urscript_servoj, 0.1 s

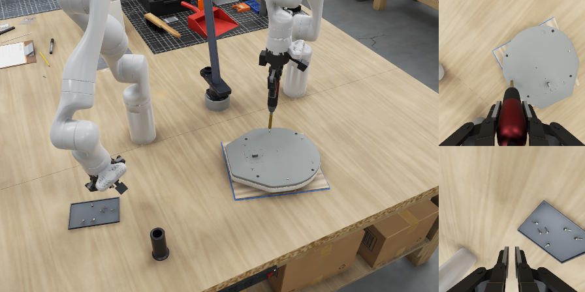R joints -29 35 3 106 -1 62 53, 330 -502 862, -35 19 -92, 29 -91 -30, 10. L joints 43 10 -7 111 2 59 -97, 281 71 991, 1 0 -100, 71 -70 1, 34. Camera 1199 -571 1741, -67 32 -67, 44 90 0
servoj([-0.5138, 0.6145, 0.0587, 1.8444, -0.0099, 1.0864, 0.9259]) # right
rq_move(225) # right
servoj([0.7549, 0.1708, -0.1262, 1.9405, 0.0289, 1.0257, -1.6904]) # left
rq_move(155) # left

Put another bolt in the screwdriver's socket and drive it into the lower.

servoj([-0.4707, 0.6316, 0.1362, 1.8385, 0.0384, 1.0609, 0.7907]) # right
servoj([0.7544, 0.1698, -0.1261, 1.9385, 0.0280, 1.0287, -1.6895]) # left
rq_move(196) # left
